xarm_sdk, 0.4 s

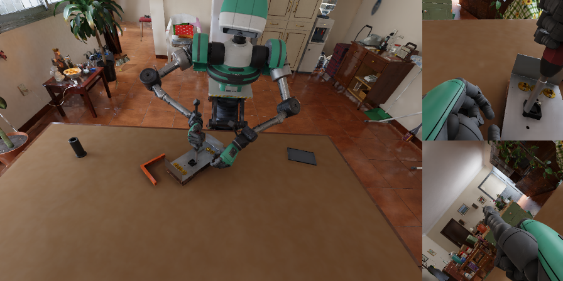R 584 -146 985, 69 72 8, 71 -70 12, 0, tips 65 95 80, 21 34 65, 5 32 57, -11 29 52, -27 35 66. L 542 -122 816, -18 -69 -71, -97 25 0, 1, tips 18 -35 106, 18 -59 108, 6 -43 74, -10 -41 66, -22 -39 60. Base. Camera 1157 -175 1515, -74 5 -68, 1 100 7
right.set_servo_cartesian([583.7, -145.6, 985.4, 57.4, -81.6, 168.3])
right.set_gripper_position(0)
right.move_thumb(65.1, 94.7, 79.7)
right.move_index(21.5, 34.0, 65.3)
right.move_middle(5.3, 31.5, 57.3)
right.move_ring(-11.3, 29.0, 51.8)
right.move_little(-27.1, 34.5, 66.3)
left.set_servo_cartesian([542.4, -122.1, 816.2, -179.9, -45.0, -104.5])
left.set_gripper_position(13)
left.move_thumb(17.5, -34.7, 106.2)
left.move_index(18.2, -59.3, 108.2)
left.move_middle(6.1, -43.1, 74.1)
left.move_ring(-9.6, -40.5, 65.9)
left.move_little(-21.6, -38.7, 59.8)
base.move(0.0, 0.0, 0.0)

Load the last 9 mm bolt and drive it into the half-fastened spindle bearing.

right.set_servo_cartesian([584.9, -143.5, 976.9, 57.2, -81.9, 168.5])
right.move_thumb(64.0, 95.3, 79.7)
right.move_index(21.6, 35.5, 62.1)
right.move_middle(5.2, 34.9, 56.8)
right.move_ring(-11.9, 31.0, 49.8)
right.move_little(-27.0, 36.4, 63.1)
left.set_servo_cartesian([542.6, -122.1, 816.0, -179.9, -45.0, -104.4])
left.move_thumb(17.3, -34.9, 106.2)
left.move_index(18.2, -58.8, 107.7)
left.move_middle(6.3, -43.1, 73.7)
left.move_ring(-9.5, -40.6, 65.9)
left.move_little(-21.5, -39.2, 59.3)
base.move(-0.1, 0.0, 0.0)
